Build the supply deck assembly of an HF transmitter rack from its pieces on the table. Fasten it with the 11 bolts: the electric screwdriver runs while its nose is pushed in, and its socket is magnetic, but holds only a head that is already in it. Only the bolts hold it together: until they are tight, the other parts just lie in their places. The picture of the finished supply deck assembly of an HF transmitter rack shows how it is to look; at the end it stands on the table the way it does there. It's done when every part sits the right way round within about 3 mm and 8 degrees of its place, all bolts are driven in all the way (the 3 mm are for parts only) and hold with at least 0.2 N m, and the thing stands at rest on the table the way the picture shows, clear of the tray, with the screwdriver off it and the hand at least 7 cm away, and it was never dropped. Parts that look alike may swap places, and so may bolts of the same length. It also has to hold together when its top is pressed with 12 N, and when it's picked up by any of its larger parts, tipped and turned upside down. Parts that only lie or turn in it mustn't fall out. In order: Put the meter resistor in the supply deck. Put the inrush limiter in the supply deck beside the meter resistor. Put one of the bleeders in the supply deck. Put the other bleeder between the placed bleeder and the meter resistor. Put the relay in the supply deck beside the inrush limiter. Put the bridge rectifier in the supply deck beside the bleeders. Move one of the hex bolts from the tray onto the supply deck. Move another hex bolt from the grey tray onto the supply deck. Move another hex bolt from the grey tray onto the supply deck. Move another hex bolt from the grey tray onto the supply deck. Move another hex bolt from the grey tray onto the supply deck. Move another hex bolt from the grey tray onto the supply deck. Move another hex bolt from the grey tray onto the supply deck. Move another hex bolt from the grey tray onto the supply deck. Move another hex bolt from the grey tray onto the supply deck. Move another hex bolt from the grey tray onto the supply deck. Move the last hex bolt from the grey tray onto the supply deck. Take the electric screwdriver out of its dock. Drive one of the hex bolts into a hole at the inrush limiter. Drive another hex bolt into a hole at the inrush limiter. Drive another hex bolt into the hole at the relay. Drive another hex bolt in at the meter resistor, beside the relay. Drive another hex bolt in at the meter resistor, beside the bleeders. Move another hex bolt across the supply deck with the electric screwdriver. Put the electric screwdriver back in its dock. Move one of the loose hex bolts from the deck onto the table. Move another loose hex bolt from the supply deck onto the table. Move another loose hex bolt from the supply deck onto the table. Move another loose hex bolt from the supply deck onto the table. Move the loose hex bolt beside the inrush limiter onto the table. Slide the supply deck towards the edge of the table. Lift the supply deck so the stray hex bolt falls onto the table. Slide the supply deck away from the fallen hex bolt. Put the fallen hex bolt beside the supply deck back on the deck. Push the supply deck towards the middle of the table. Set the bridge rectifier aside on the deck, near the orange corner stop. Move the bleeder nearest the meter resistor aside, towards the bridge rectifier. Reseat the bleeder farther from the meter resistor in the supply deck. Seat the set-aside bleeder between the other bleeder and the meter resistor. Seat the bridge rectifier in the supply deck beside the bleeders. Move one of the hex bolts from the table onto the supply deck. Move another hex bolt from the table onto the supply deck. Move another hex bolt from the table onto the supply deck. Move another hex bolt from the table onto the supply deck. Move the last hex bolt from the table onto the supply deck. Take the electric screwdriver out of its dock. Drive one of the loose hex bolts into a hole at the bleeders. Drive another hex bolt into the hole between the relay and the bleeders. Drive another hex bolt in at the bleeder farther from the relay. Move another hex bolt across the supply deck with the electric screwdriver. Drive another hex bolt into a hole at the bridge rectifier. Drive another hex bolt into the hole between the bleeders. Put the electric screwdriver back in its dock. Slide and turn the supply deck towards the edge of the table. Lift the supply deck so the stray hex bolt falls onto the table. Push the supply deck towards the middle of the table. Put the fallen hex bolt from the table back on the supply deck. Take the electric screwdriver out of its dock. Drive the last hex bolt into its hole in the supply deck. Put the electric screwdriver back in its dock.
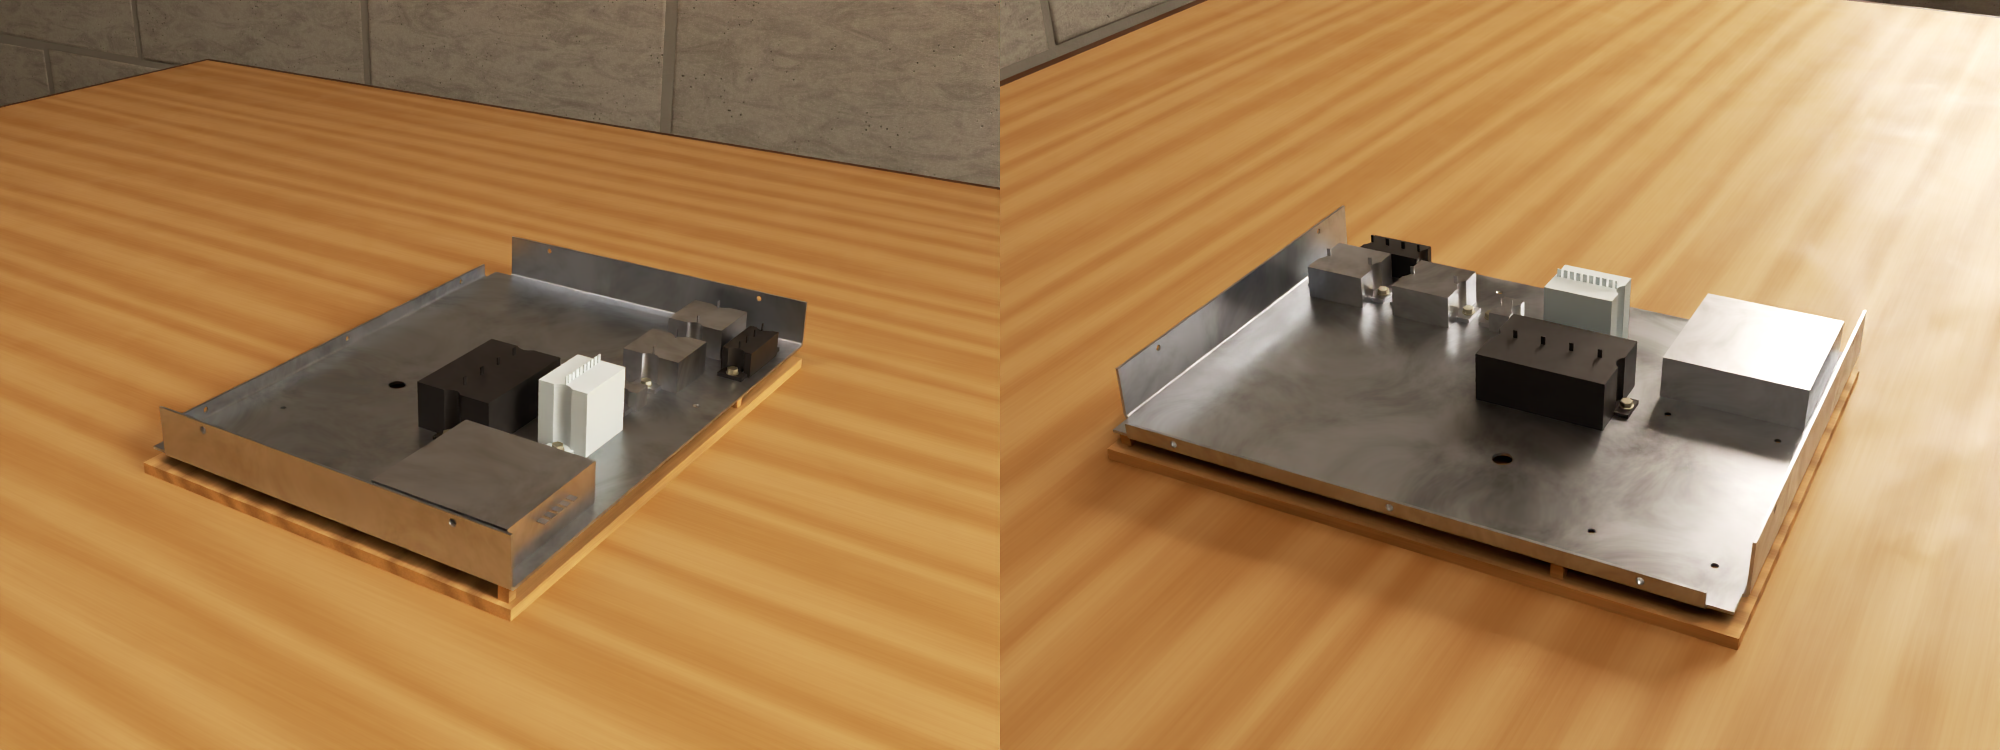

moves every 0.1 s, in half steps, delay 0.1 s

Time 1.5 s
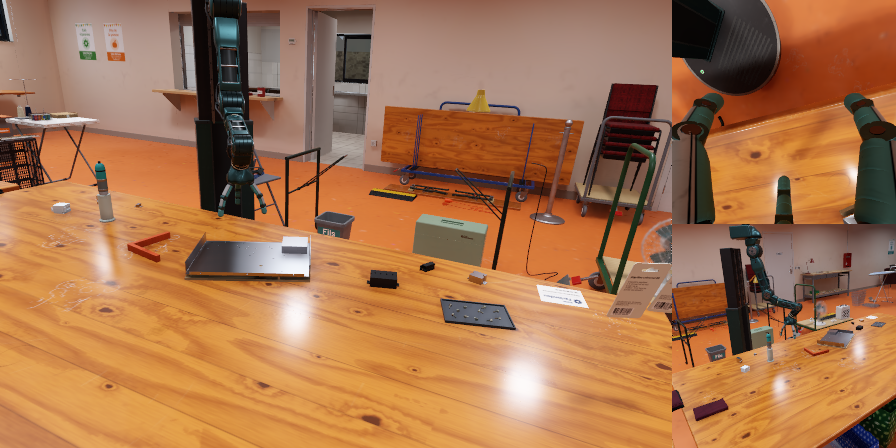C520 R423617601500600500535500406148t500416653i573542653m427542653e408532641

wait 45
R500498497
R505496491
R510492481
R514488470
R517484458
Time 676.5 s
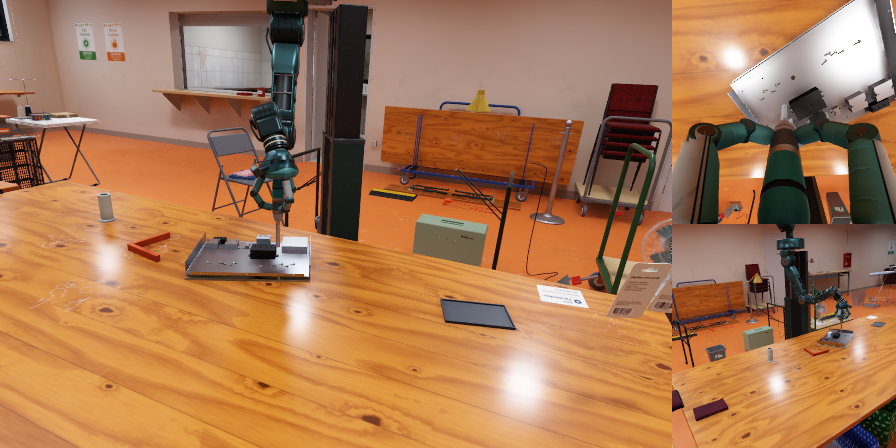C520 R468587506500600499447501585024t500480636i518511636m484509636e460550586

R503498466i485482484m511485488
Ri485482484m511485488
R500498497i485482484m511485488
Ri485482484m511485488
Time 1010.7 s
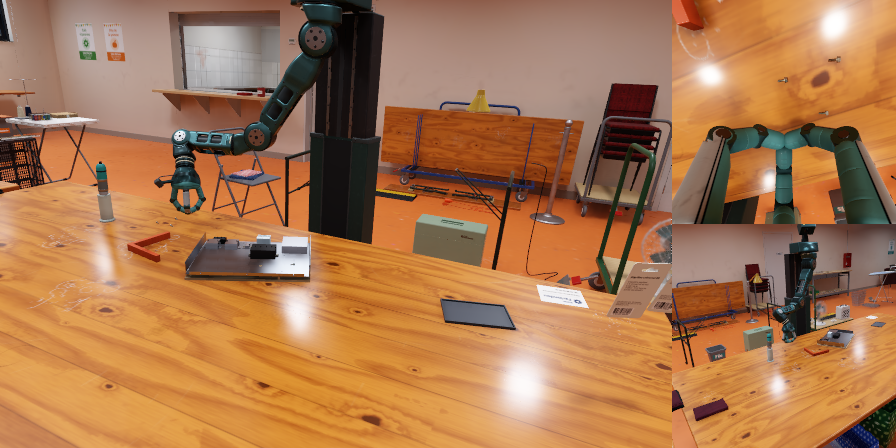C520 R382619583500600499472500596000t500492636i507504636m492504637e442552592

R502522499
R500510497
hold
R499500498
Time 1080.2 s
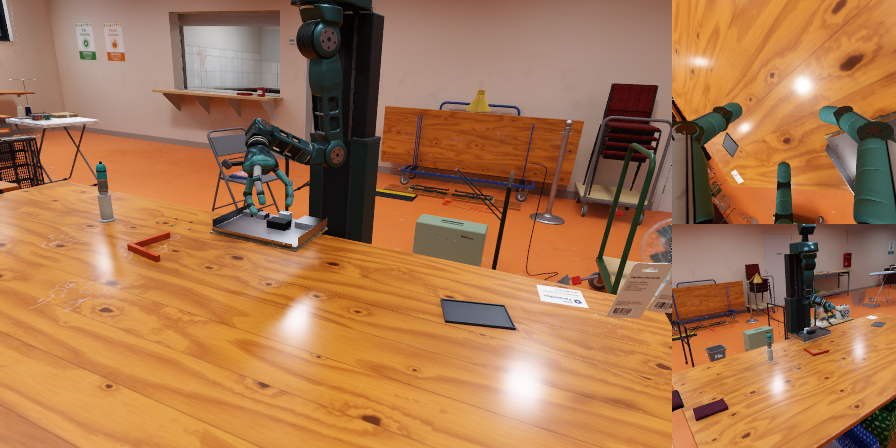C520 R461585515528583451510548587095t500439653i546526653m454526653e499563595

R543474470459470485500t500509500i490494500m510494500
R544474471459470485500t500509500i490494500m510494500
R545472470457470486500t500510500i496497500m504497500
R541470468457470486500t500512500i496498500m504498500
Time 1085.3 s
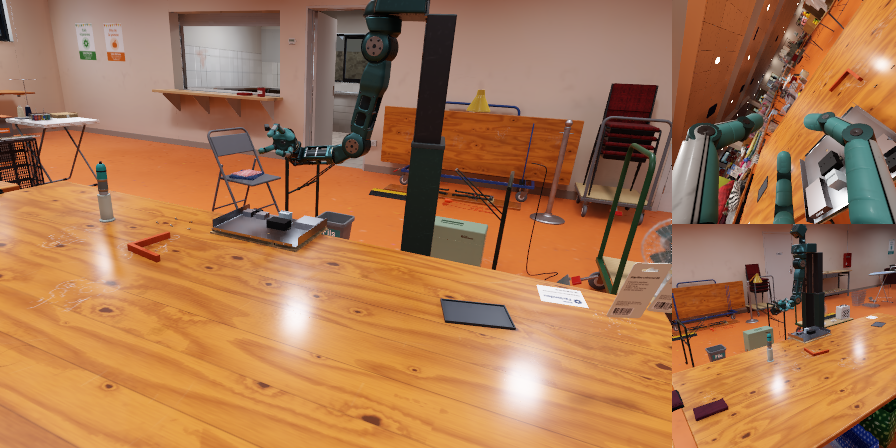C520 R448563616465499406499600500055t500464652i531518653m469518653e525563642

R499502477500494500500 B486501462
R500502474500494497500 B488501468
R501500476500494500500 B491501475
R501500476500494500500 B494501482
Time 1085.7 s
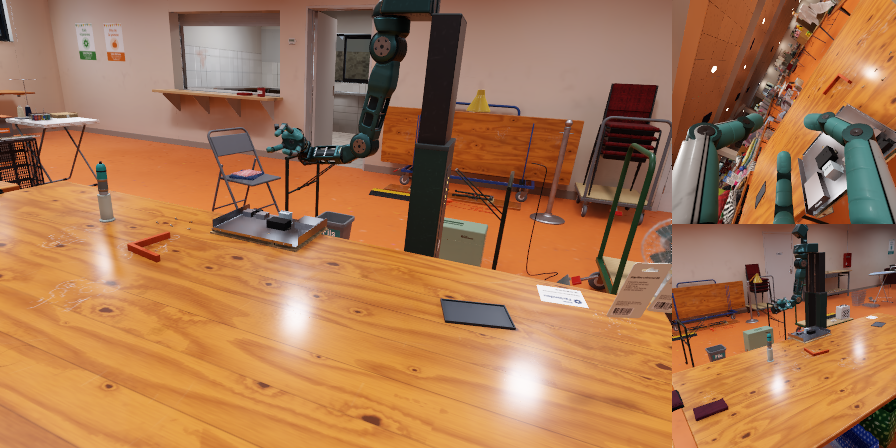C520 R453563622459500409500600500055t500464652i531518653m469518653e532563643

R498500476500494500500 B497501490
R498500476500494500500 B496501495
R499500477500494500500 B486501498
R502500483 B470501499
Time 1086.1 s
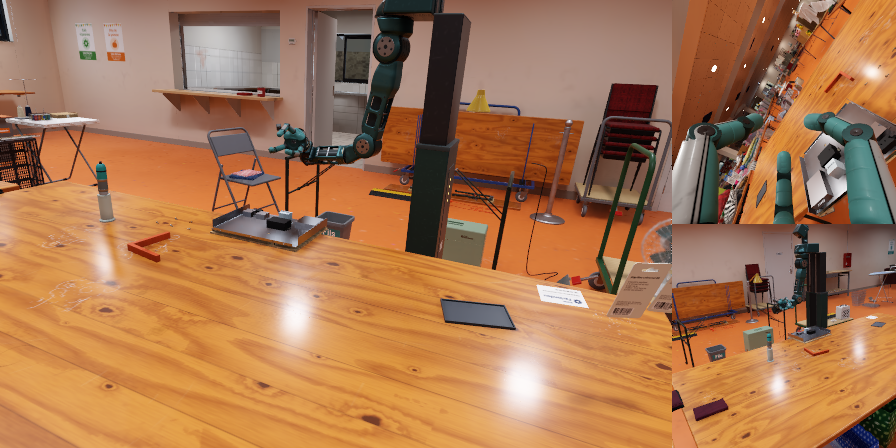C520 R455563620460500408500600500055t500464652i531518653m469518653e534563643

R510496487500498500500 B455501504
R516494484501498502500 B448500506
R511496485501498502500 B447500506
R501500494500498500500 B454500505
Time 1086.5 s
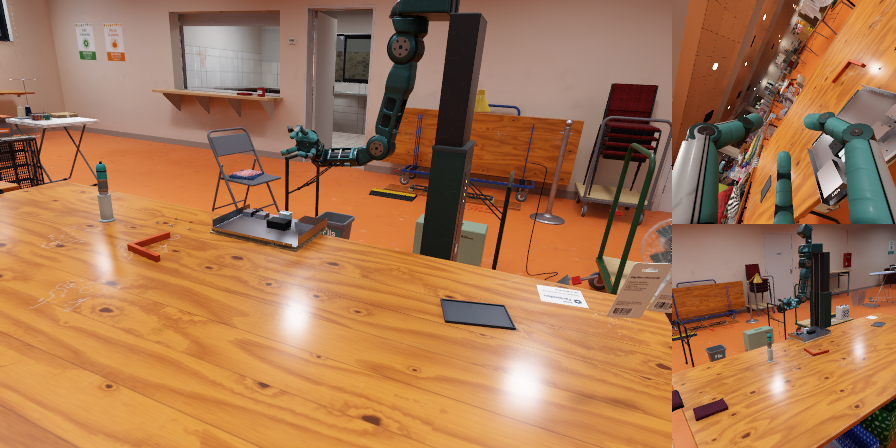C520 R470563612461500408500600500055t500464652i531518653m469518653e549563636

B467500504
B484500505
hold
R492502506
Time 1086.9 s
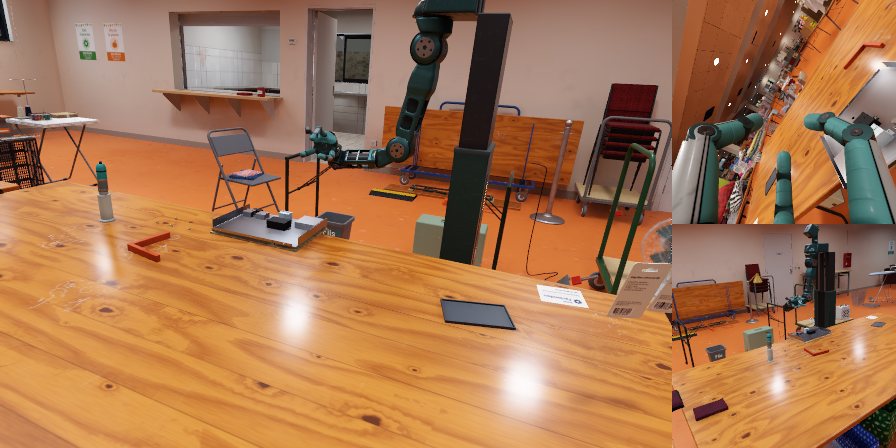C520 R485563604462500407500600500055t500464652i531518653m469518653e562563630

R496502508500502500500
R502500509
R504498505
hold
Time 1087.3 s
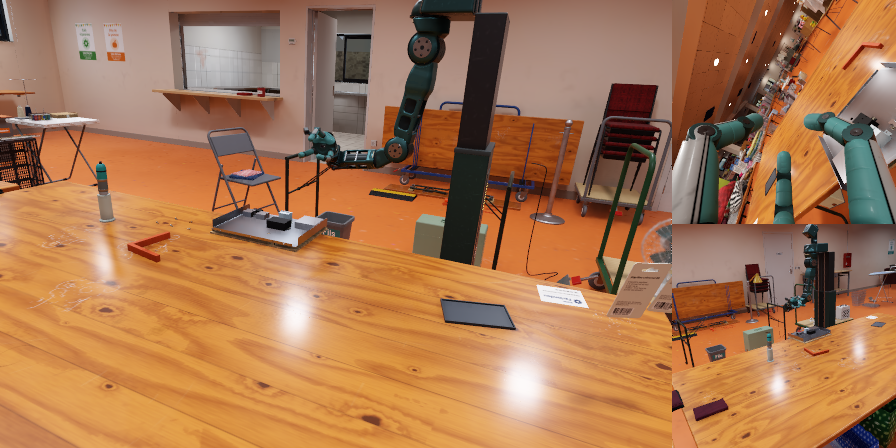C520 R483563605462500408500600500055t500464652i531518653m469518653e562563630

hold
hold
hold
R502500496
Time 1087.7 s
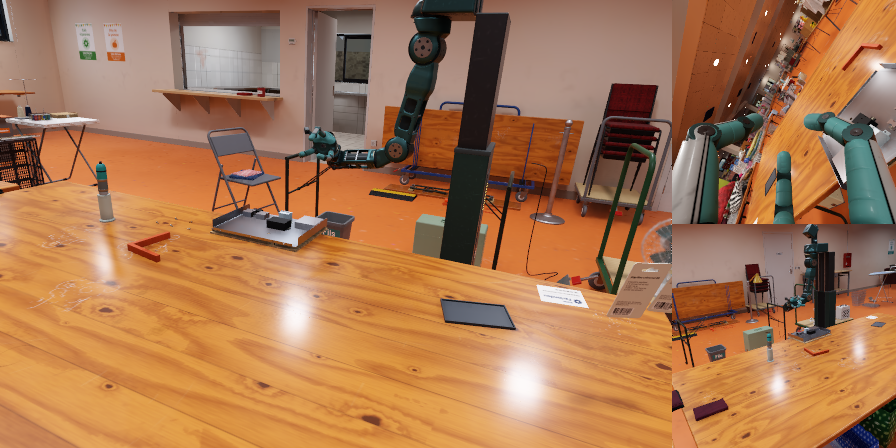C520 R483563606462500408500600500055t500464652i531518653m469518653e562563630

R502500499
hold
hold
R498500501
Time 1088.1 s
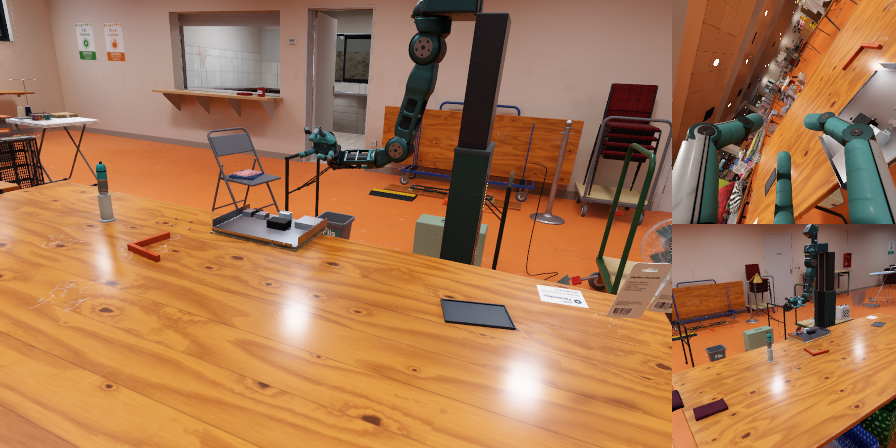C520 R484563606462500408500600500055t500464652i531518653m469518653e562563630

hold
hold
hold
hold
hold
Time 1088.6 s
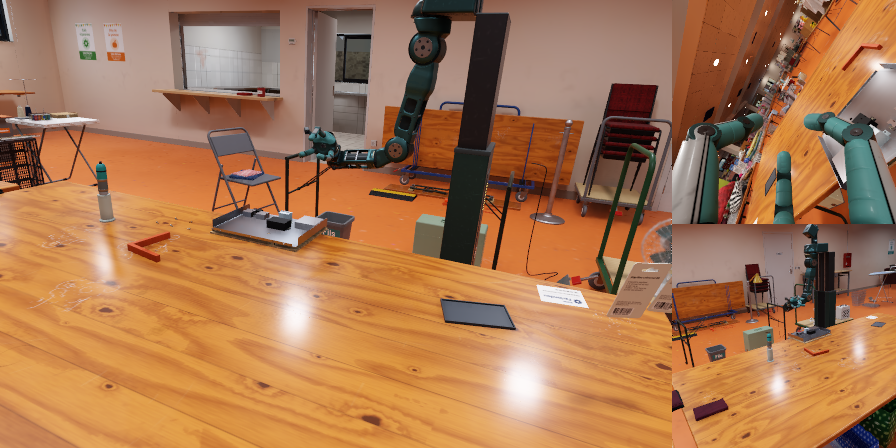C520 R483563606462500408500600500055t500464652i531518653m469518653e562563630

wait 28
R500502500
R500510500e500512500
R500522500e500524500
R500532500e502534499
R500538500e502540499
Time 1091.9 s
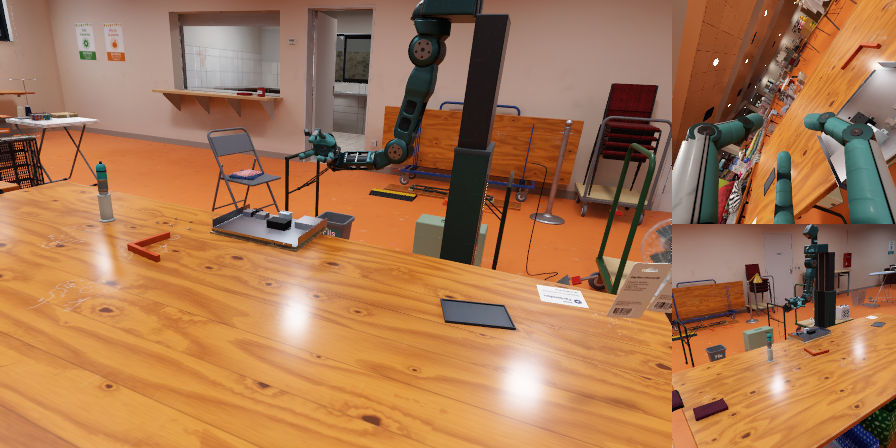C520 R483566606462500408500600500055t500464652i531518653m469518653e562566630

R500548500e500550500
R500556500e500558500
R500562500e500566500
R500566500e502576499
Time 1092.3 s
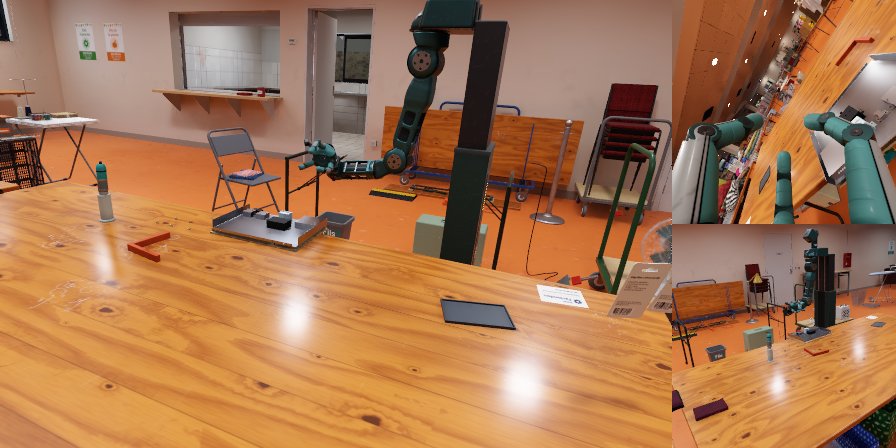C520 R483576606462500408500600500055t500464652i531518653m469518653e562575630

R500572500e503588497
R498576501e504602499
R498578501e506614498
R498576501e509626495
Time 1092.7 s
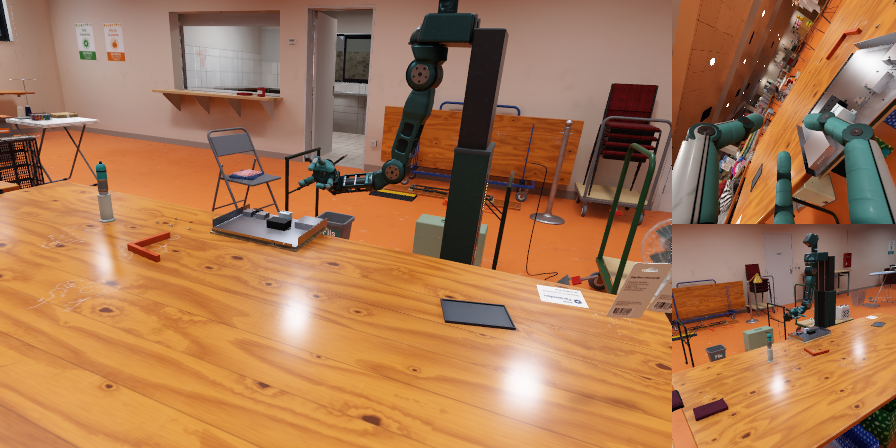C520 R484591606461500408500600500055t500464652i531518653m469518653e561584631

R498574501e512638493
R497572503e515648493
R496568501e516656492
R496562501e519660489
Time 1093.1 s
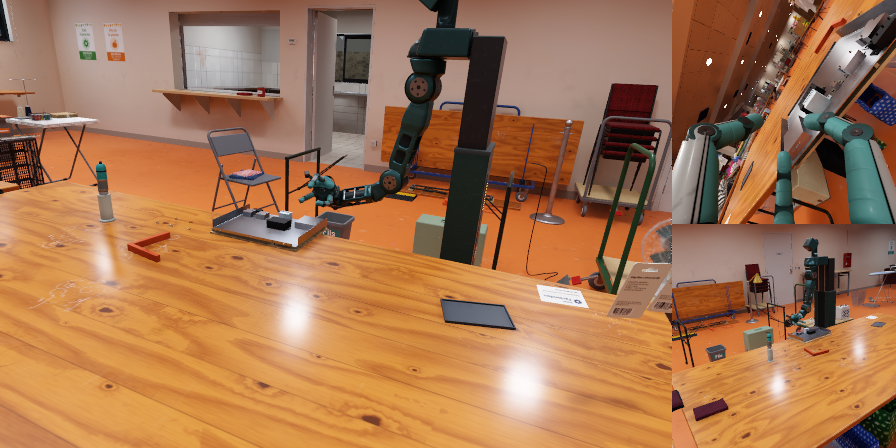C520 R484606606460500408501600500055t500464652i531518653m469518653e559594631

R496556501e521662488
R497548503e522658489
R495540504e522650489
R494530502e522640489
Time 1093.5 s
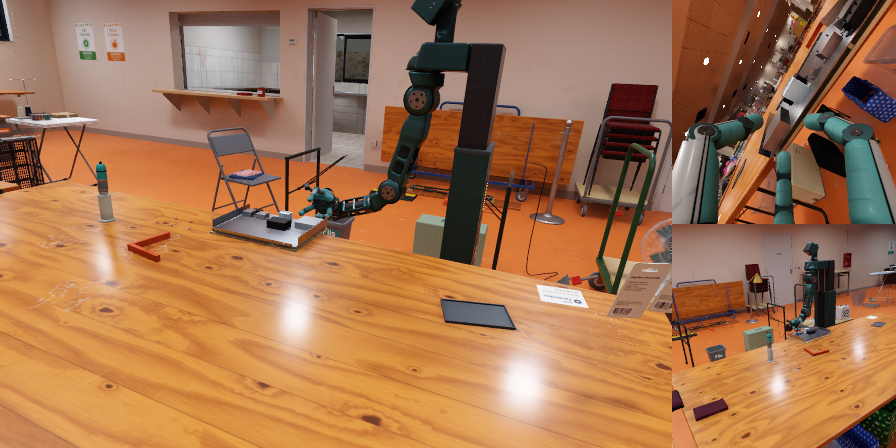C520 R484618606459501409501600500055t500464652i531518653m469518653e559604632

R496518501e521622488
Re519602489
Re515582493
Re511560494
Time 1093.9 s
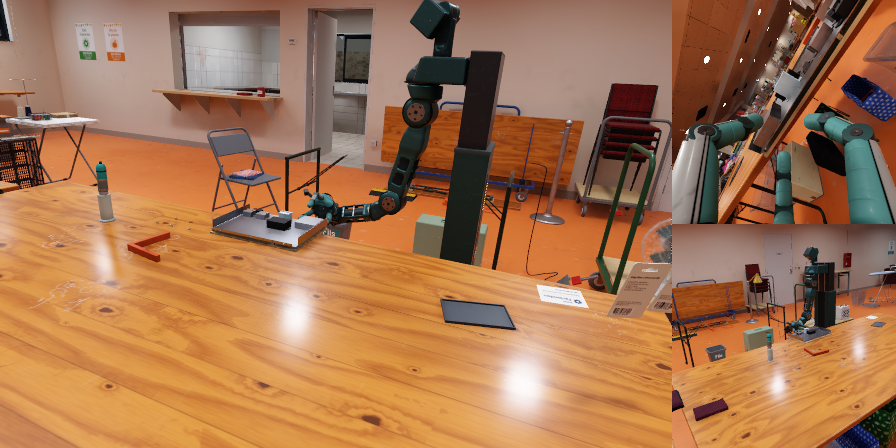C520 R484622606461500408501600500055t500464652i531518653m469518653e561614631

Re507540496
hold
hold
hold
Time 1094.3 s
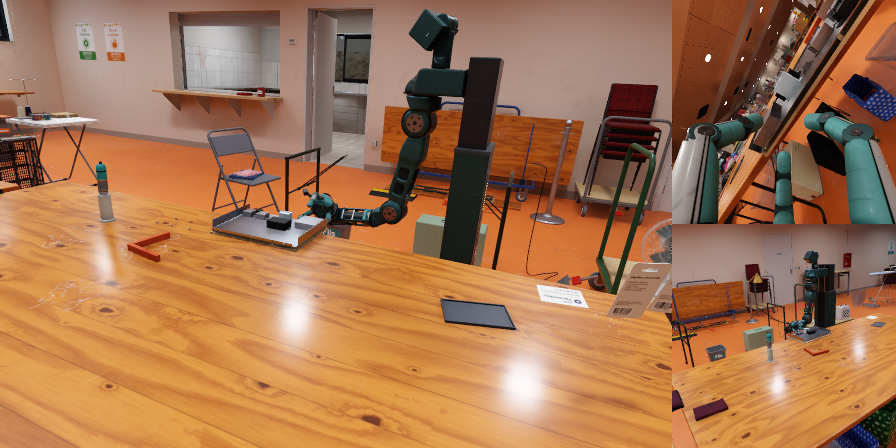C520 R483622606462500408500600500055t500464652i531518653m469518653e562622630

hold
hold
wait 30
R499500498
R496502495
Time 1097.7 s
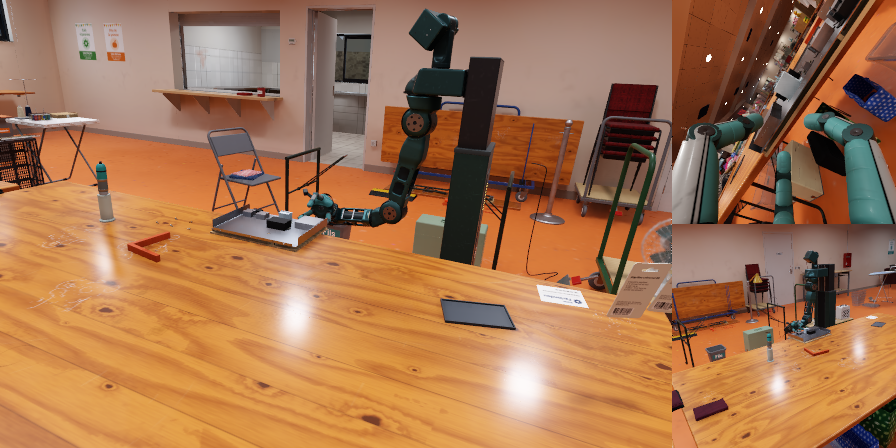C520 R483622606462500408500600500055t500464652i531518653m469518653e562622630

R494504489
R491506486
R490510482
R489512481
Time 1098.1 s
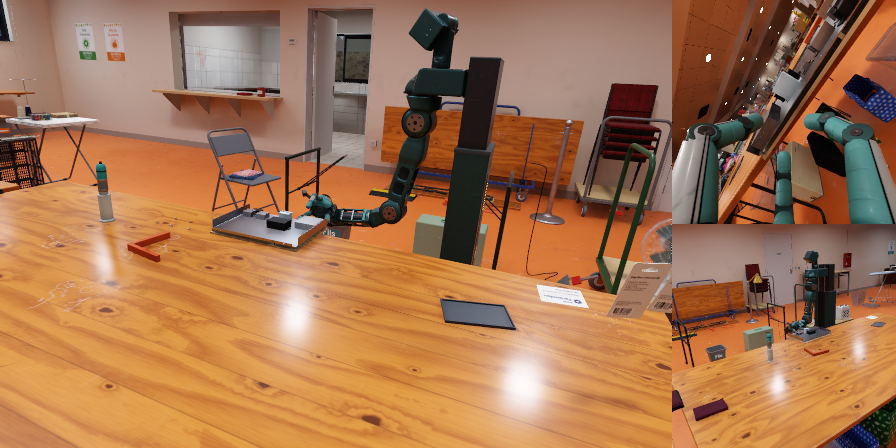C520 R482623604462500408500600500055t500464652i531518653m469518653e561622630

R486510477
R485510479500502500500
R487508482
R491506486
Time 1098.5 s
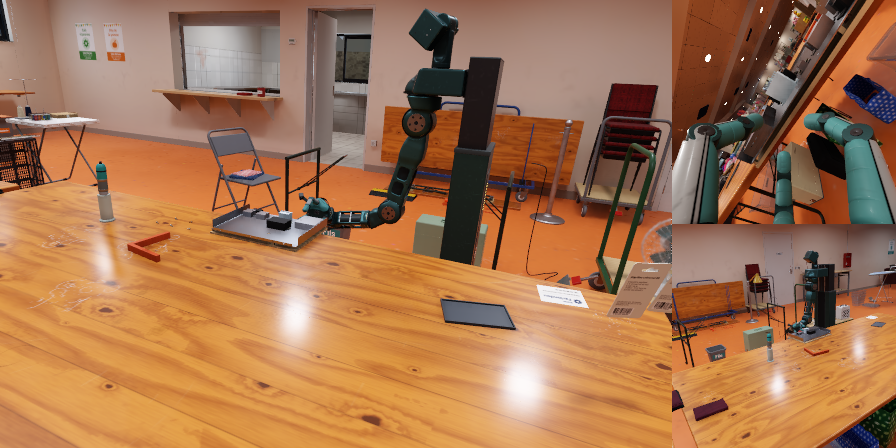C520 R479625599461499408500600499055t500464652i531518653m469518653e560622629

R494502492
R496502495
R497502497
hold
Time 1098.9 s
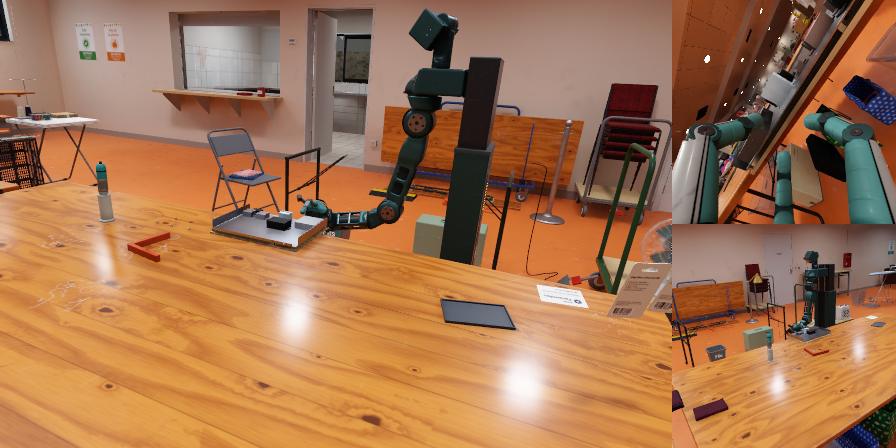C520 R478626597461499408500600499055t500464652i531518653m469518653e559621629

hold
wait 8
R499498498
R500498497
R499498496
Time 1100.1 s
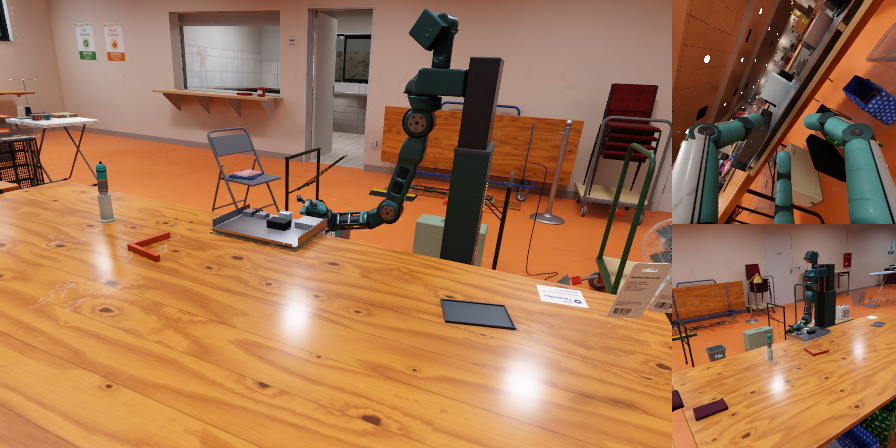C520 R478626597461499408500600500055t500464652i531518653m469518653e558621629

R498498494
R496498493
R495498491
R495500488
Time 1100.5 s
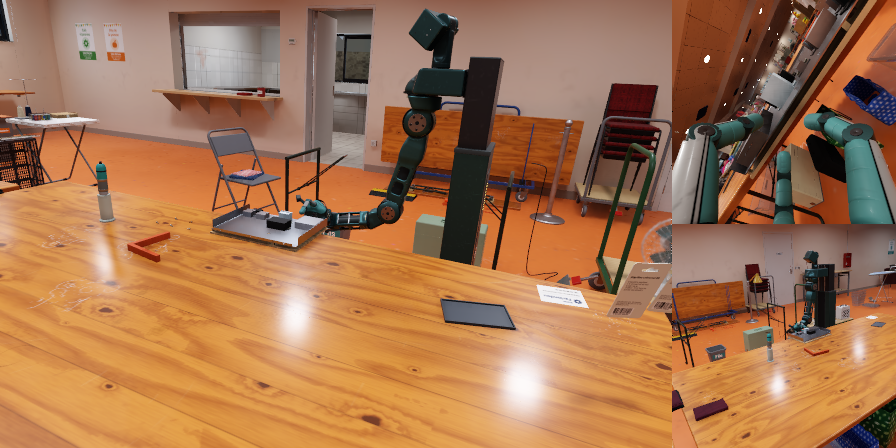C520 R477625596461499408500600500055t500464652i531518653m469518653e559621629

R495500488
R497500490
R495500491
R495502491
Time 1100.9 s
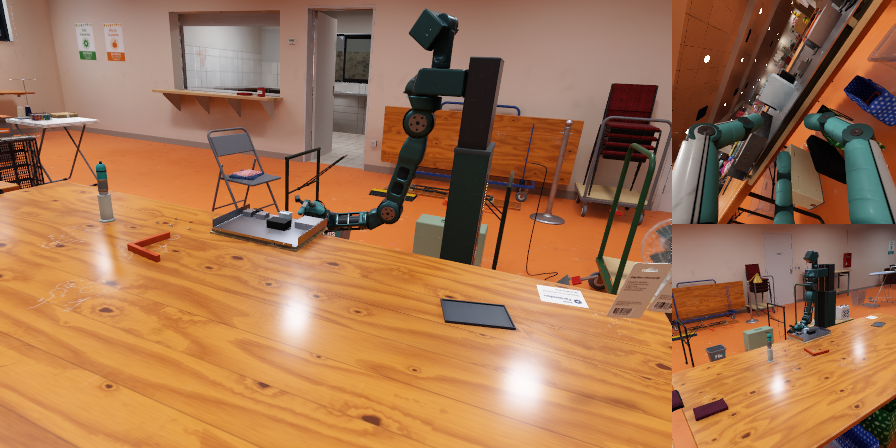C520 R476625593461499408500600499055t500464652i531518653m469518653e558621628

R495502488
R495500488
R494498489
R494498489
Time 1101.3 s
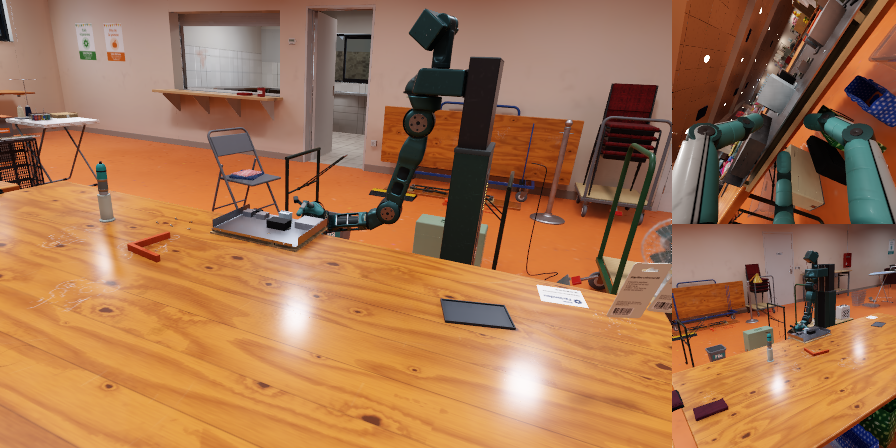C520 R475625591461499408500600499055t500464652i531518653m469518653e558621628

R497500490
R497502490
R496502493
R496502495
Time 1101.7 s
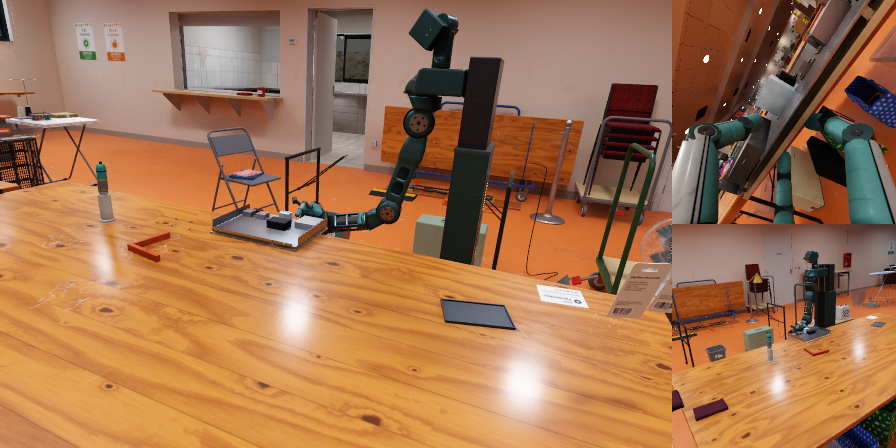C520 R474626589461499408500600500055t500464652i531518653m469518653e557621628

R497500497
hold
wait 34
Rt500503500i497498500m503498500
Rt500504500i495497500m505497500
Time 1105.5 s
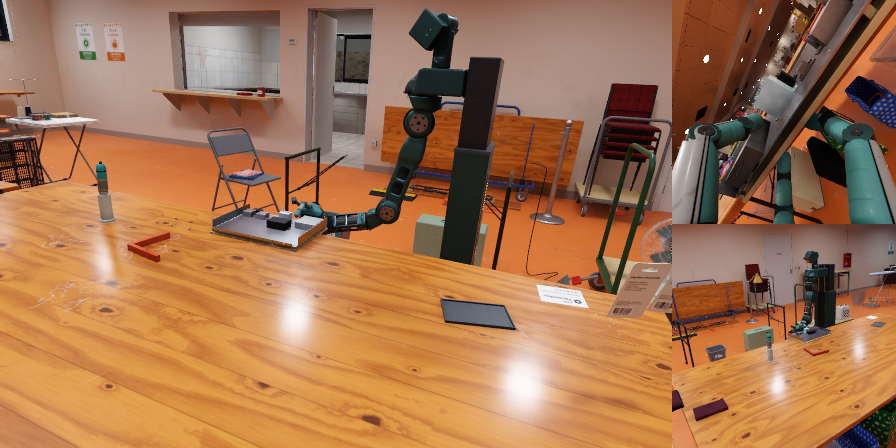C520 R474626588461499408500600499055t500464652i531518653m469518653e556621627

Rt500504500
Rt500501500i498499499m502499499
Rt500506498i493496497m507496497
Rt500510497i488493495m512493495
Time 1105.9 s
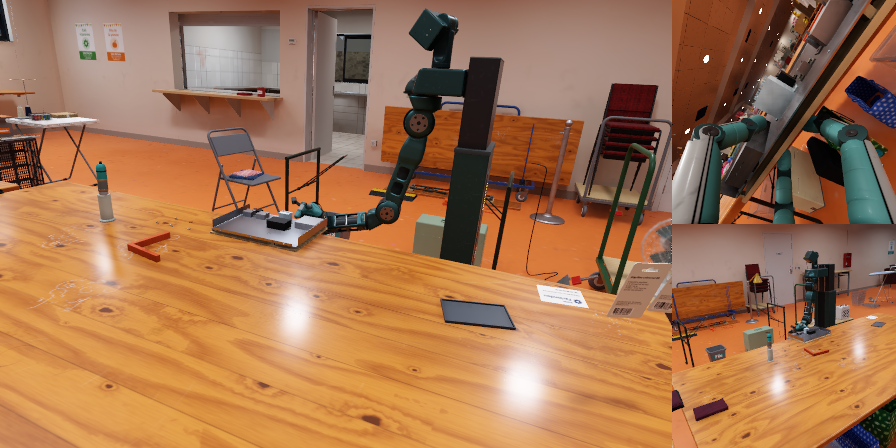C520 R474626588461499408500600499045t500468652i526515652m474515652e556621627

Rt500513496i484491494m516491494
Rt500518493i478488489m522488489
Rt500518492i479488487m521488487
Rt500513495i487492493m513492493
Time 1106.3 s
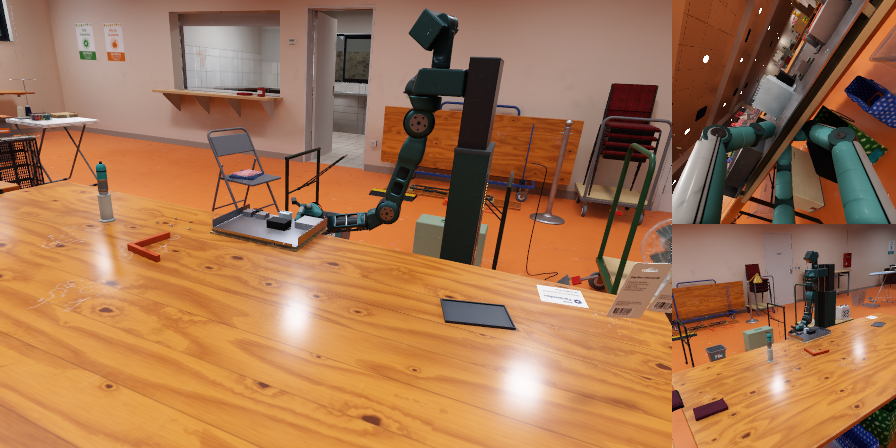C520 R474626588461500408500600500013t500480649i511506646m489506646e557621627

Rt500507498i497498499m503498499
Rt500515493i490493494m510493494
Rt500518492i487492492m513492492
Rt500520490i484490489m516490489
Rt500521489i483489488m517489488
Rt500523488i482488487m518488487
Ri482488487m518488487
Ri483488487m517488487
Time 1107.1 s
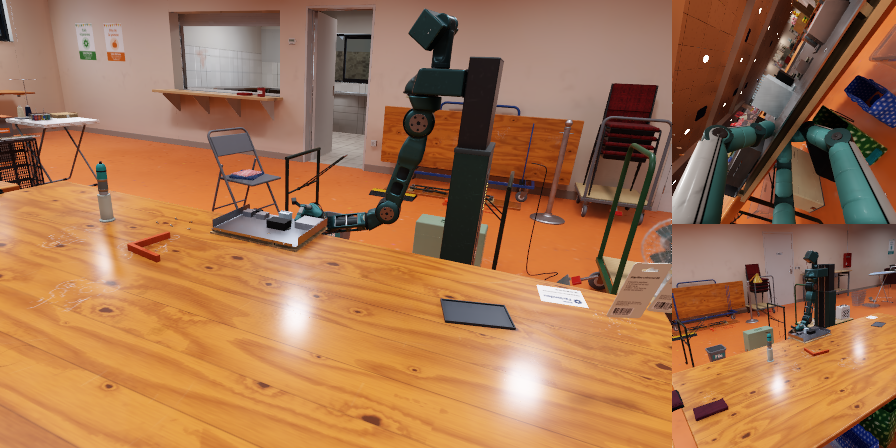C520 R474626589461500408500600500011t500480650i509505647m491505647e557621627

Ri483488487m517488487
Ri483488487m517488487
Ri483487487m517487487
Ri484487487m516487487
Ri484487487m516487487
Ri484487487m516487487
Ri484487487m516487487
Rt500524487i484486487m516486487
Ri485486487m515486487
Ri485486487m515486487
Ri485486487m515486487
Ri485486488m515486488
Ri485486488m515486488
Ri485486488m514486488
Ri486485488m514485488
Ri486485488m514485488
Ri486485488m514485488
Ri486485488m514485488
Ri486485488m513485488
Ri487485488m513485488
Ri487485489m513485489
Ri487485489m513485489
Rt500525486i487485489m513485489
Ri487485489m512485489
Ri488485489m512485489
Rt500524487i488485489m512485489
Ri488485489m512485489
Rt500525486i488485489m512485489
Ri488485489m512485489
Ri489485489m511485489
Ri489484490m511485490
Ri489484490m511484490
Ri489484490m511484490
Ri489484490m511484490
Ri490484490m510484490
Ri490484490m510484490
Ri490484490m510484490
Ri490484490m510484490
Ri490484490m510484490
Ri491484491m509484491
Ri491484491m509484491
Ri491484491m509484491
R502492499i491484491m509484491
R502490499500500500500i491484491m509484491
R502488499503500500500t500525485i491484491m508484491
R502486499503500500500i492483491m508484491
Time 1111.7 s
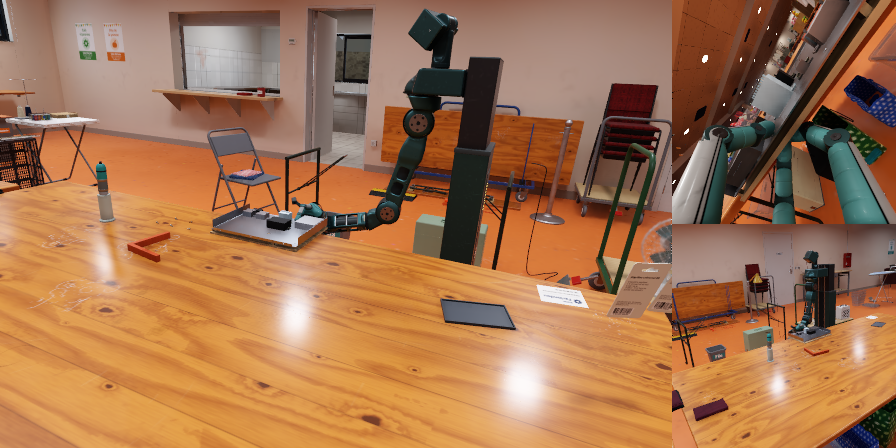C520 R474626588461500408500600500011t500480650i509505647m491505647e557621627

R501486502503500500500i492483491m508483491
R501482502502500499500i492483491m508483491
R501480502502500499500i492483491m508483491
R501482502503500500500i492483491m507483491
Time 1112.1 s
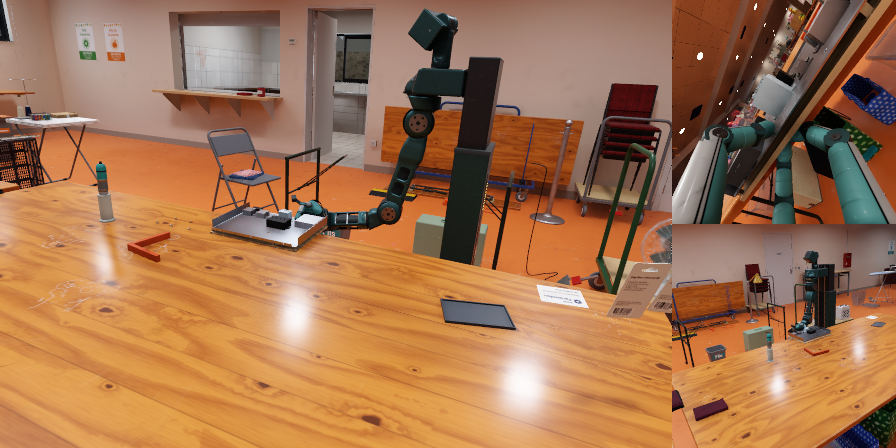C520 R474624588461503408502600503011t500480650i509505647m491505647e558622627

R501486502503500500500i493483491m507483491
R501488502502500499500i493483491m507483491
Ri493483492m507483492
Ri493483492m507483492
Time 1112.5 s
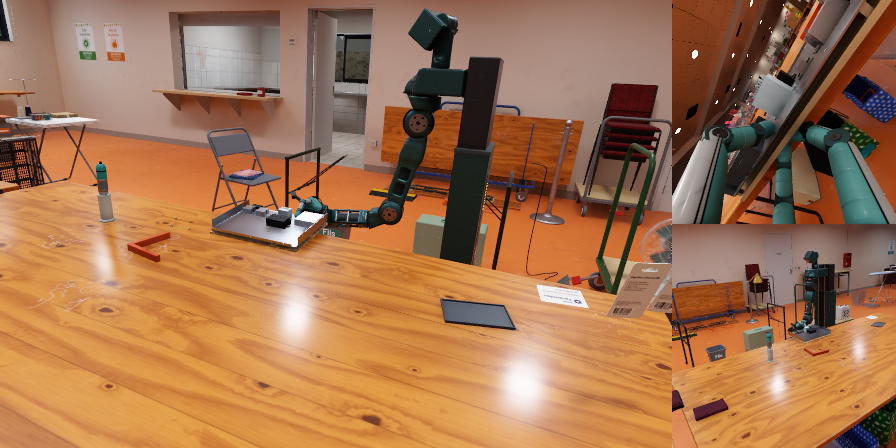C520 R474622588461507408503600506011t500480650i509505647m491505647e559622627

Ri494483492m506483492
Rt500526485i494483492m506483492
Ri494483492m506483492
Rt500525485i494483492m506483492
Ri494483492m506483492
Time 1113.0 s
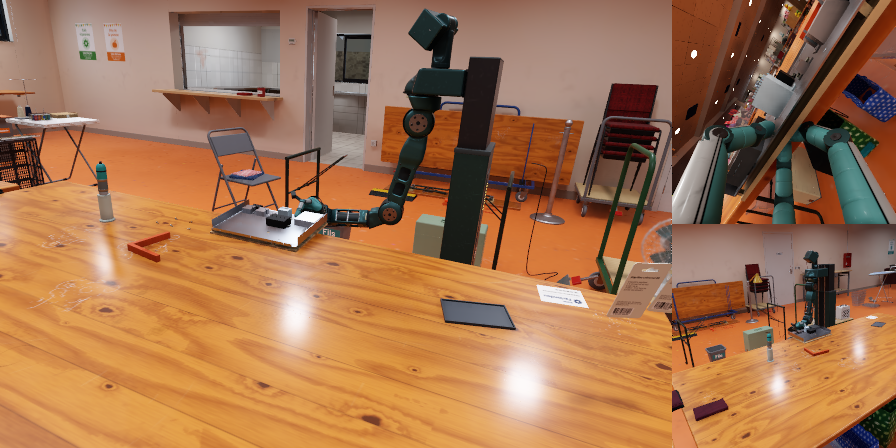C520 R474622588461507408503600506011t500480650i509505648m491505647e559622627

Ri494483492m506483492
Rt500526485i494483492m506483492
Ri494483492m506483492
Ri494483492m506483492
Rt500525485i494483492m506483492
Ri494483492m506483492
Rt500526485i494483492m506483492
Ri494483492m506483492
Ri494483492m506483492
Rt500525485i494483492m506483492
